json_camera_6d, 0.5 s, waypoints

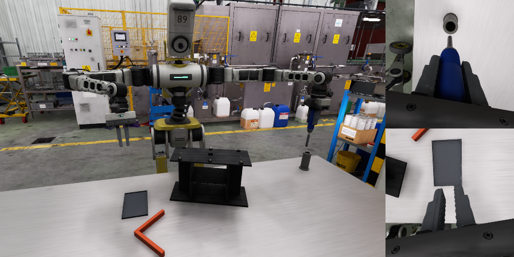R -268 58 797, 13 99 2, -91 13 -38, 14. L 589 -35 1005, -3 94 34, 19 34 -92, 29. Base. Camera 570, 1 -94 -34
{"right": {"position": [-0.268, 0.058, 0.797], "rotation": [0.383, -0.029, -0.923, -0.915, 0.127, -0.383], "gripper": 0.014}, "left": {"position": [0.589, -0.035, 1.005], "rotation": [0.982, -0.038, 0.186, 0.188, 0.338, -0.922], "gripper": 0.029}, "base": [0.000, 0.000, 0.000]}

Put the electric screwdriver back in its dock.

{"right": {"position": [-0.268, 0.059, 0.797], "rotation": [0.383, -0.029, -0.923, -0.915, 0.128, -0.384], "gripper": 0.014}, "left": {"position": [0.604, -0.034, 1.012], "rotation": [0.975, -0.057, 0.216, 0.222, 0.341, -0.914], "gripper": 0.000}, "base": [0.000, 0.000, 0.000]}
